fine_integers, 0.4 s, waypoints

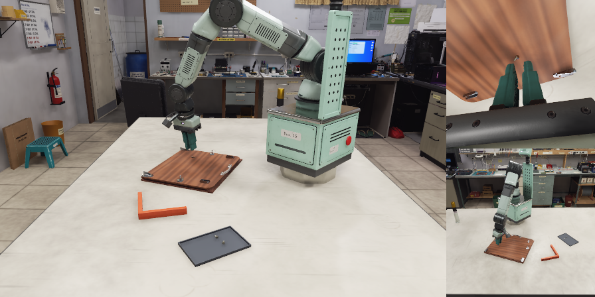R 375 233 65, 4 -19 -98, 97 22 -1, 12. Camera -596 1012 487, 67 -66 -33, -70 -72 1
37530,23325,6529,18601,23343,-1960,1202

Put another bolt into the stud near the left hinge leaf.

37243,23005,6998,23009,18534,-3283,1202
